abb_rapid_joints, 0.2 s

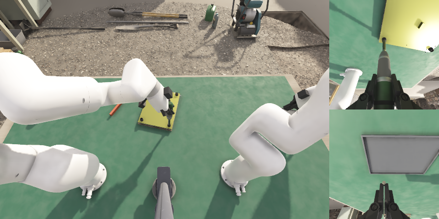R joints -54 26 -1 109 19 62 37, 387 -692 71, 9 36 -93, -97 24 0, 2. L joints 17 -18 32 145 47 38 103, 308 -29 195, -1 -46 -89, 100 -2 0, 30. Camera -90 -1 795, 55 -1 -84, -2 -100 0
T_ROB_R: MoveAbsJ [-53.5,26.0,-1.2,108.8,19.4,61.5,37.4], vmax, fine, tool0;
T_ROB_R: g_MoveTo 2.0;
T_ROB_L: MoveAbsJ [17.1,-17.9,32.0,144.7,47.2,38.5,103.2], vmax, fine, tool0;
T_ROB_L: g_MoveTo 29.7;

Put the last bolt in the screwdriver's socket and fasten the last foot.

T_ROB_R: g_MoveTo 0.0;
T_ROB_L: MoveAbsJ [17.1,-17.5,32.2,145.0,47.2,38.2,103.2], vmax, fine, tool0;
T_ROB_L: g_MoveTo 0.3;
